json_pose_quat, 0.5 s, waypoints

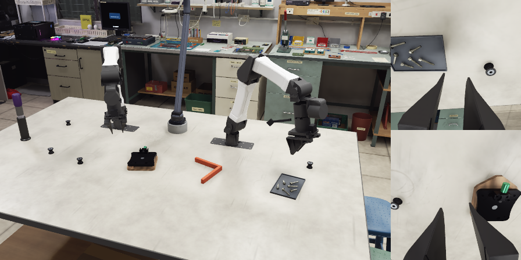R 335 -141 121, 10 9 -99, -52 85 2, 40. L 243 594 103, 8 18 -98, -92 40 0, 34. Camera 1578 655 777, -86 -30 -41, -33 94 -1
{"right": {"position": [0.335, -0.141, 0.121], "rotation": [0.061, -0.269, 0.961, 0.028], "gripper": 0.040}, "left": {"position": [0.243, 0.594, 0.103], "rotation": [0.086, -0.545, 0.832, 0.054], "gripper": 0.034}}

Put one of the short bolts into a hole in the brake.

{"right": {"position": [0.315, -0.215, 0.129], "rotation": [0.094, -0.315, 0.944, 0.033]}, "left": {"position": [0.277, 0.576, 0.110], "rotation": [0.118, -0.289, 0.950, 0.027]}}
